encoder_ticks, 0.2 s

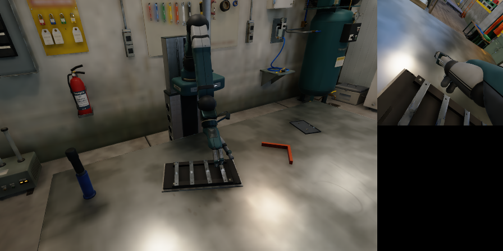R joints 19 47 103 -9 7, 640 -176 79, 6 6 -100, 91 -42 3, 0, tips 64 95 80, 23 80 105, 5 84 111. Torso joints 645. Base. Camera 1212 -543 600, -81 35 -47, 42 91 -5
2261,2587,3219,1944,2133,0,64,95,80,23,80,105,5,84,111,645,0,0,2048

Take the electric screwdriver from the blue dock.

2262,2573,3223,1953,2133,0,64,95,80,23,80,105,5,84,111,645,0,0,2048
